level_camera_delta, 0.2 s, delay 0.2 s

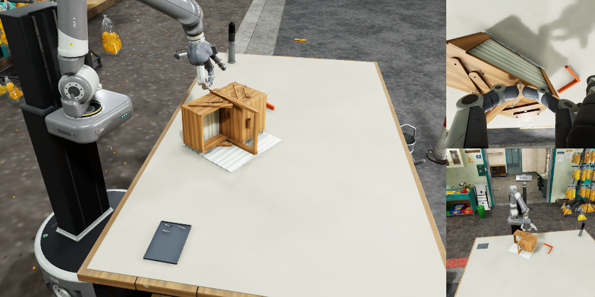R -53 644 1423, 24 97 -1, 22 -5 97, 5, tips 0 -15 158, 30 124 157, 0 13 160, -30 124 157. Base. Camera 855, 0 55 84, 100 0 0

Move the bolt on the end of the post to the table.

R500503500500497499501t500500500i500500500m500500500r500500500 B500500500
